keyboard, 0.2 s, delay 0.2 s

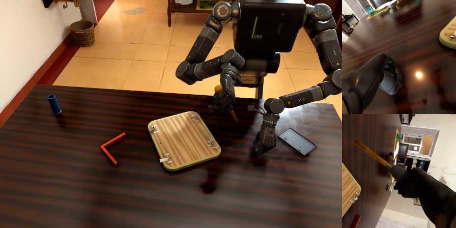R 152 672 744, -74 54 -39, 42 -7 -90, 0, tips 15 58 117, 22 48 123, 5 41 118, -10 39 73, -22 37 70. L 379 949 764, -26 97 1, 4 1 100, 0, tips 18 -39 105, 19 -54 107, 7 -44 67, -10 -40 61, -21 -40 55. Base. Camera 943, -1 68 73, 100 1 0

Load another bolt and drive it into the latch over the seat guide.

L> r2
